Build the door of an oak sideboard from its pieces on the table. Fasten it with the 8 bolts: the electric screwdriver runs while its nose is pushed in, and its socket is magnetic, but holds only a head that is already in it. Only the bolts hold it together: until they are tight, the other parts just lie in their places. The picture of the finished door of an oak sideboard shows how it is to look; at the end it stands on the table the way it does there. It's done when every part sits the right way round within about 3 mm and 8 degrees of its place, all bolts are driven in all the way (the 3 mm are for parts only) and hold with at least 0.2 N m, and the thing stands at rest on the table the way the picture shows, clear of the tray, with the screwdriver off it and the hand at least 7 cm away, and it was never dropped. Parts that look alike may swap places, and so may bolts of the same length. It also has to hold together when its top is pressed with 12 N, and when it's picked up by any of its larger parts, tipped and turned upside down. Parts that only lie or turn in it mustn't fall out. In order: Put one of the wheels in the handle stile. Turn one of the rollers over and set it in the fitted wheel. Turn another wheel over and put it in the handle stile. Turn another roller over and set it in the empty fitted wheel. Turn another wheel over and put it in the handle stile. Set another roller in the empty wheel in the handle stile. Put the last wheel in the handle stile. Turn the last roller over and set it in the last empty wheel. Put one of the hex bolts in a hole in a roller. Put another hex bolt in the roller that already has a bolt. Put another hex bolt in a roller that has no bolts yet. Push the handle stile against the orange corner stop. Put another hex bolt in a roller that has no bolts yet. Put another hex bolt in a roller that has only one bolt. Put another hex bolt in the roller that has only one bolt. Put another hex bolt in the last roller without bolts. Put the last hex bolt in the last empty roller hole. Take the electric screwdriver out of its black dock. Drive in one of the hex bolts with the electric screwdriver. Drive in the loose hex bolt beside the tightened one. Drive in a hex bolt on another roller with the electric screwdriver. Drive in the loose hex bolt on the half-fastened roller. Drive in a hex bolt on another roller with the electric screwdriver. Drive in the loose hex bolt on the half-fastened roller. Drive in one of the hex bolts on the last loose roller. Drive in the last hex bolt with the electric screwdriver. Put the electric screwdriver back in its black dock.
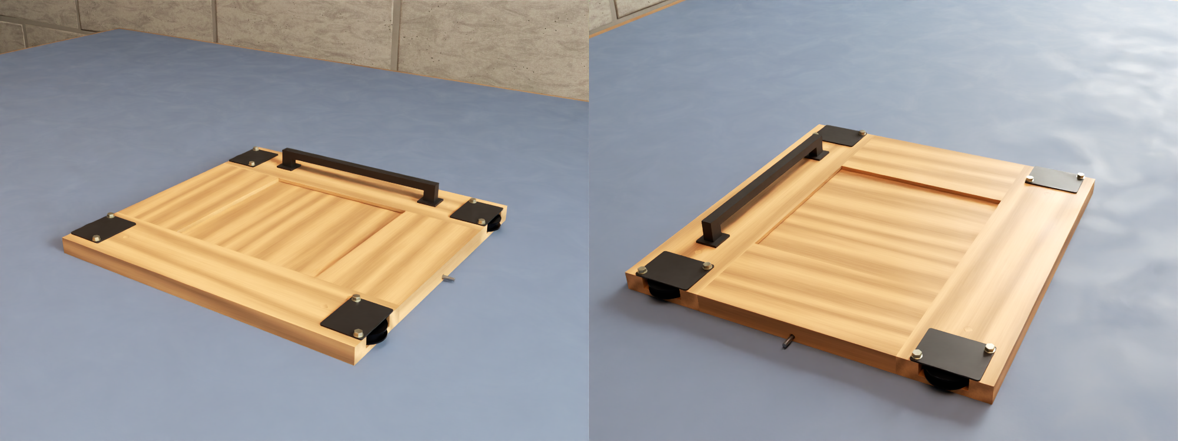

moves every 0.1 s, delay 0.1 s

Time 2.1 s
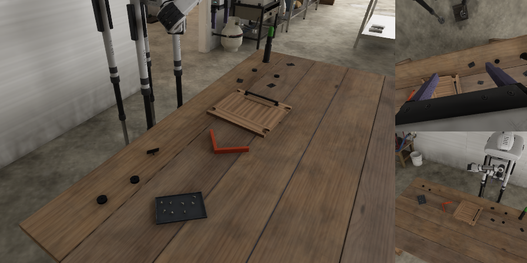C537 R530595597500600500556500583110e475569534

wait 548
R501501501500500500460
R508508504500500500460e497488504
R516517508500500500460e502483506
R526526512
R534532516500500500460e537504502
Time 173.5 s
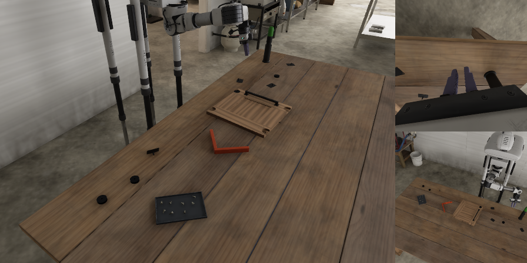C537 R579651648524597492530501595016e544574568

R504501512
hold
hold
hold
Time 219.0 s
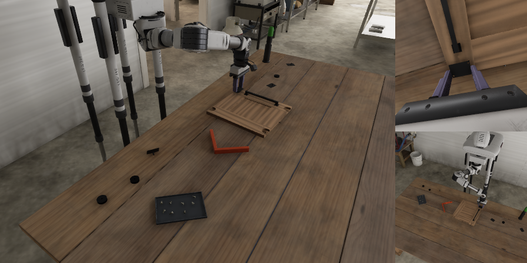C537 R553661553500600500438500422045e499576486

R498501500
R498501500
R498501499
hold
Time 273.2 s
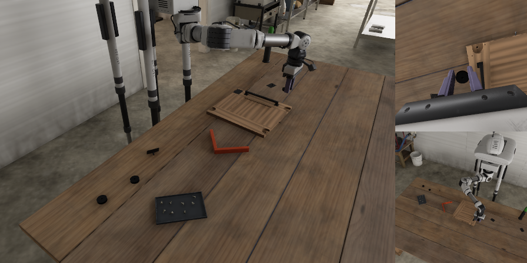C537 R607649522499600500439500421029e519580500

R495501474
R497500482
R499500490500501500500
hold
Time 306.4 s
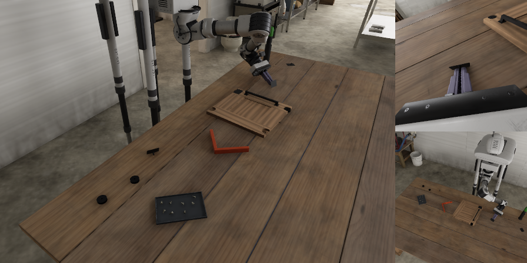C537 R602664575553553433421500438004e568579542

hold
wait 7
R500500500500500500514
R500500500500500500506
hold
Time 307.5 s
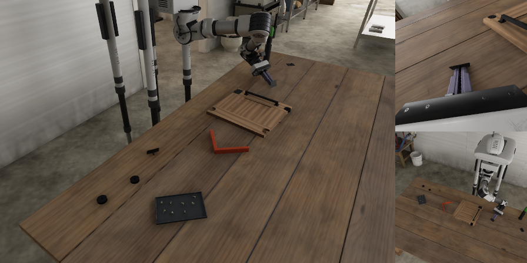C537 R602664575552553433421500438007e568579542

hold
hold
hold
hold
R499500500501500501500
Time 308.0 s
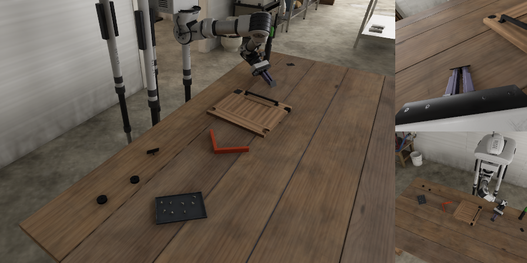C537 R602664575552553433421500438010e568579542

R498501501502500502500
R498501502502500502500
R499501503503500502500
R499500502503500503500
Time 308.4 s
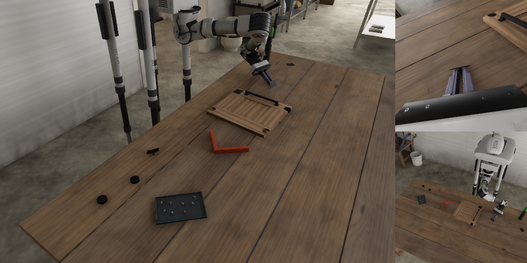C537 R602664576551556435421500438010e567579541

R498500502504500503500
R498501503504500503500
R498501503504500503500
R498501502504500503500
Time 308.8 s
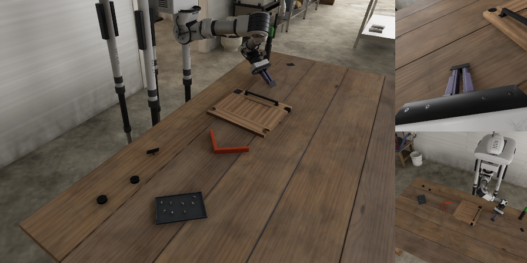C537 R601664577549561438421500438010e565578538

R498501502504500503500
R499501502504500503500
R498501503504500504500
R498500502504500504500
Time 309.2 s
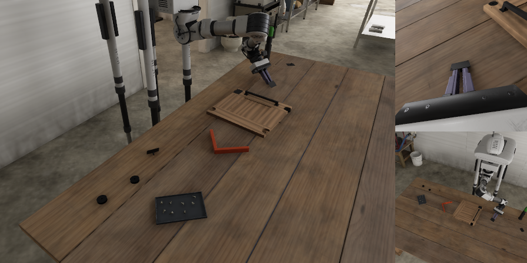C537 R600665578546567442421500438010e564578536

R498500502504500503500
R498501502504500503500
R498501502504500503500
R498500503504500503500
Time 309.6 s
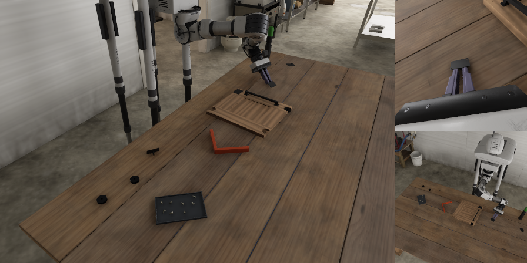C537 R599665579542572445421499438010e562578533

R498500503504500503500
R498500503505500504500
R498499503505500504500
R499495501507500506500
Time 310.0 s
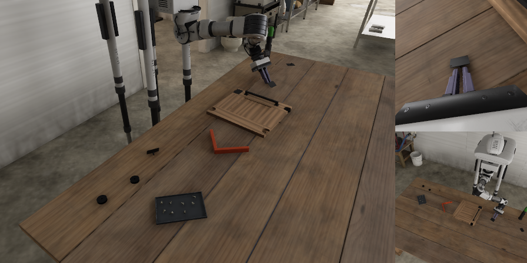C537 R598665580539578450421500438010e560578530

R500489500511500509540
R502487497513501511540
R503489495514500511540
R505492494514500511540
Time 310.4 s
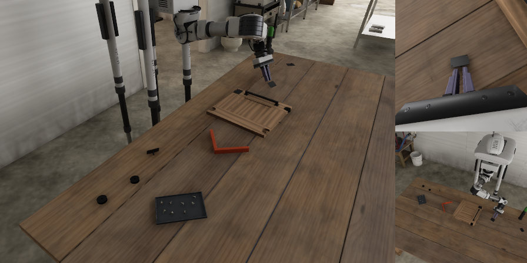C537 R599661580528588463421499438010e552576521

R506493492515500511540
R507493492515500512536
R507493492515500512500
R507493492515500511500
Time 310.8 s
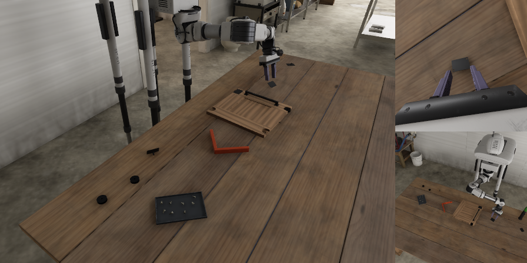C537 R601658577513598482422499438050e544580513

R507494492514500511500
R507494492514500511500
R507494492515500512500
R506494492514500511500
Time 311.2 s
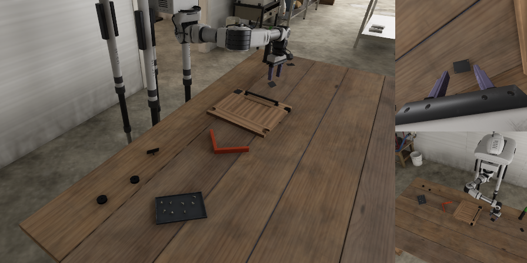C537 R604655574497600503422499438058e541586510

R506494493513500510500
R505495495511500509500
R504496495509500508500
R502497496507500506500
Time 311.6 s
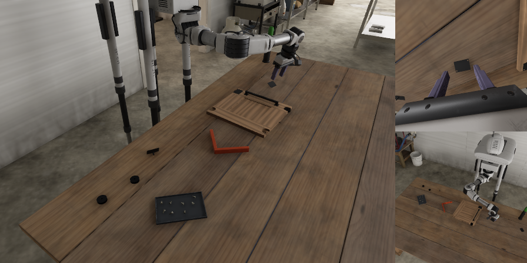C537 R606653571483596521422499438058e541592509

R501498498505500504500
R500499499
hold
hold
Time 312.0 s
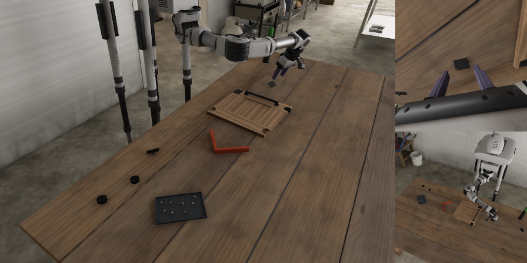C537 R607652570478594526422499438058e541593509

hold
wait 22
R498505502502500502500
R495511505505500504500
R493517508508500506500
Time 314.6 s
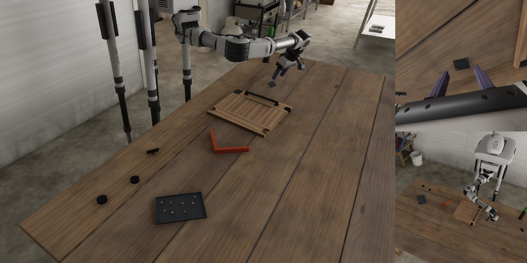C537 R606654571476593529422499438058e541595509

R491519510510500507500
R492519509509500507500
R493517508507500506500
R494513506504500504500
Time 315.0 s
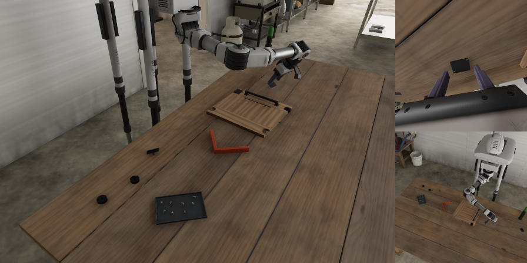C537 R603661574467586540422500438058e542604510

R496510505
R498506503
R499503502
hold
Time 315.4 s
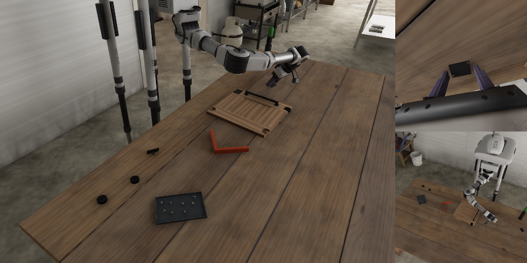C537 R601664576466585541422499438058e542606510

R500500500500500500493
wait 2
R500500500500500500504
hold
R500500500500500500493
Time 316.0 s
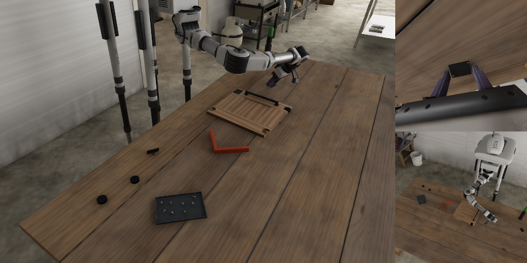C537 R601664576466585541422499438051e542606510

hold
hold
R500500500500500500504
R500500500500500500493
hold
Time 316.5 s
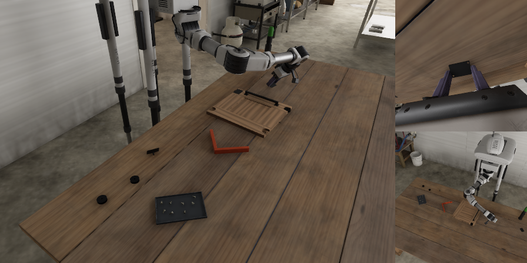C537 R601664576466585541422499438046e542606510

hold
R500500500500500500504
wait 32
R500497500
R500490499
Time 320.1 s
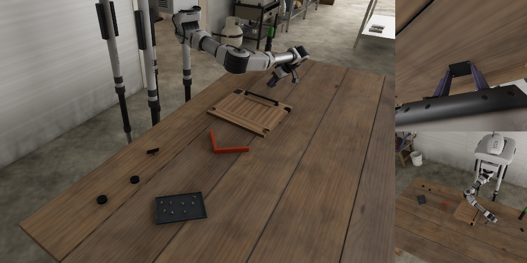C537 R601664576466585541422499438046e542606510

R500483497499498499500
R501480492497492497500
R502481485494485494500
R503482476491477490500
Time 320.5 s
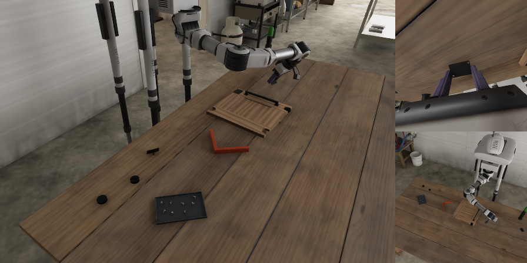C537 R602658574466587537427500432046e542600510

R503483470490471487500
R503486468491468486500
R503489469493466487500
R503492472496465489500
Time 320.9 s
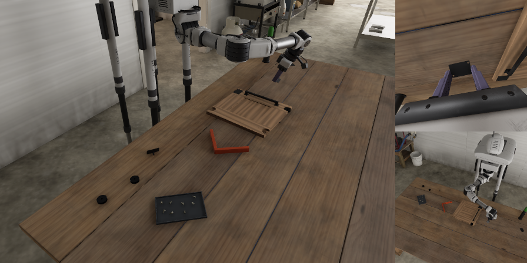C537 R603651562473595512460500408046e540591509

R503494475498465491500
R503496478499464492500
R503497479500464493500
R503498480501464494500
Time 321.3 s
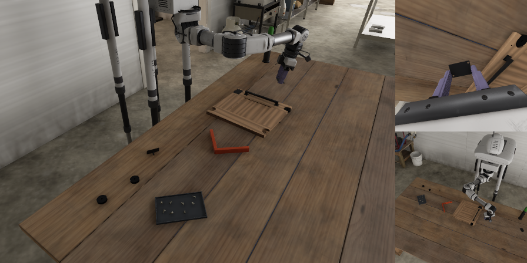C537 R604649552483599498510500400046e536589506

R502499481502464495500
R502500482502463496500
R502500482502463497500
R502499483502463498500
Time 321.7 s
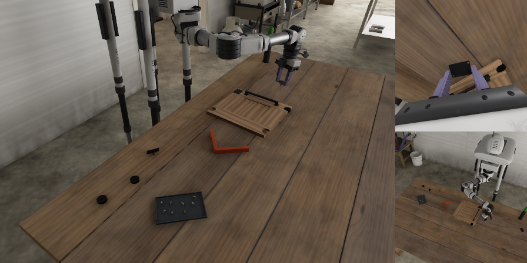C537 R605649544492600494558500419046e530589503

R502499483502463498500e487507493
R502499483502463498500
R502499482503464499500
R502499480503464499500
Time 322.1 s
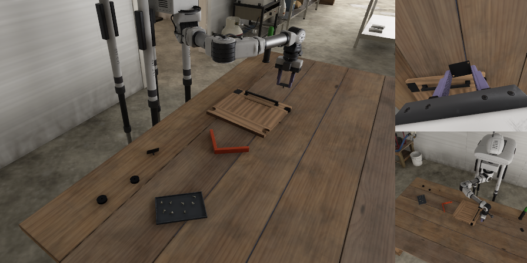C537 R606648537498600495591500459046e525592500

R502500479503463500500
R503500478502463500500
R503499477502463500500
R503498474502463500500
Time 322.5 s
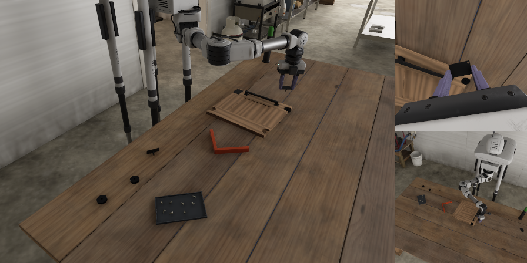C537 R607648528500600498600500509046e521593499

R503497471501463500500
R503496469500465500500
R503496470500468500500
R503496473500473500500
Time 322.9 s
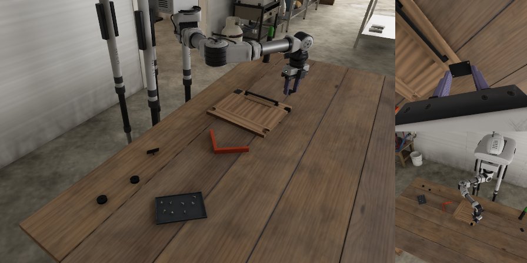C537 R608647516500600500582500557046e519593498

R502497479500479500500
R501497485499486500500
R500498491499491500500
R500499496
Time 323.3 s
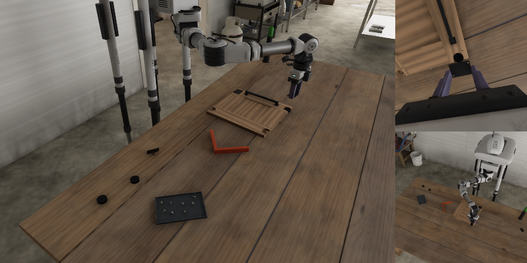C537 R609646508500600500564500577046e519593498

hold
hold
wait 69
R499505501
R496515503
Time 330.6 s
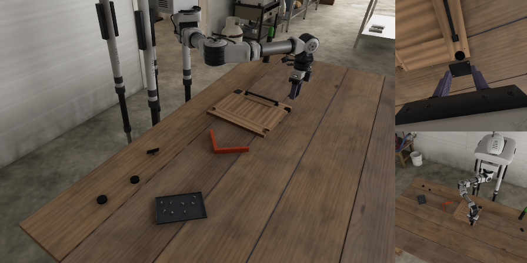C537 R609646508500600500563500578046e519593498

R493524505
R492528506
R494525505
R497520503
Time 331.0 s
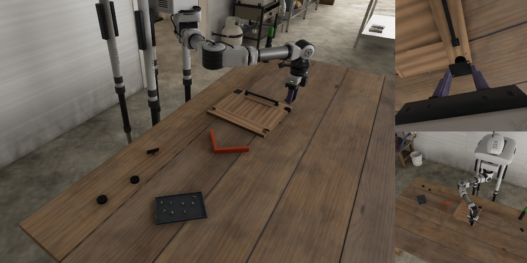C537 R606655510500600500563500578046e516598497

R499514502
R499510501
R500506500
R500504500
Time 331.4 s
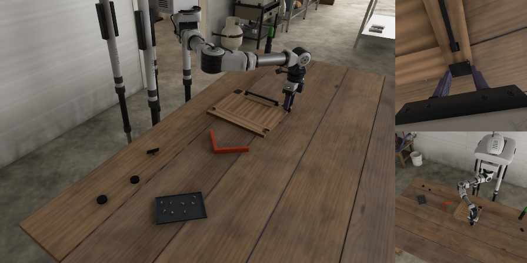C537 R605661510500600500563500578046e516600497

R500503500
hold
hold
hold
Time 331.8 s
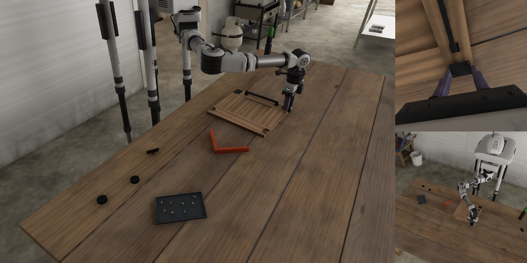C537 R605662510500600500563500578046e516600497

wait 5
R500501500
R500502500e499505500
R499504500
R499504500
R500503499
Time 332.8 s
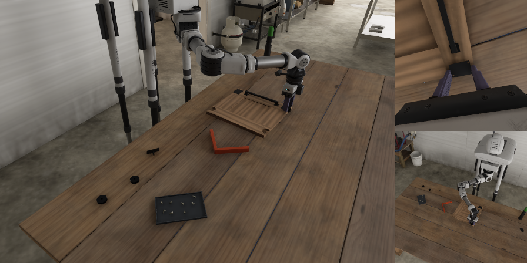C537 R605663510500600500563500578046e516602497

R500503499
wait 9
R500502500500500500515
R500502500500500500504
hold
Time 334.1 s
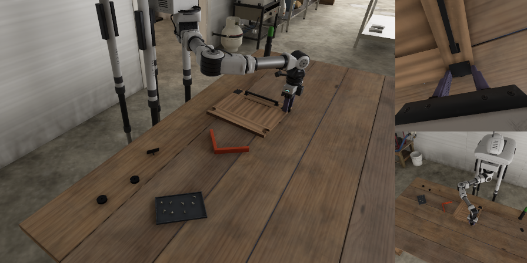C537 R605663510500600500563500578046e516602497

hold
hold
hold
hold
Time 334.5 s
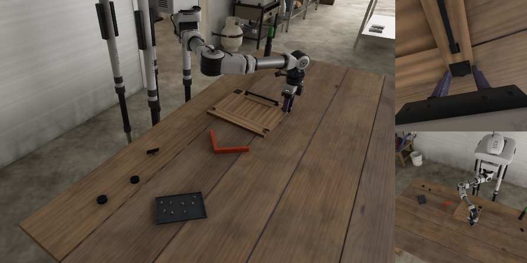C537 R605663510500600500563500578050e516602497

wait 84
R500501499
R500495499
R499489499
R496483497500502499500
R490481495499505499492
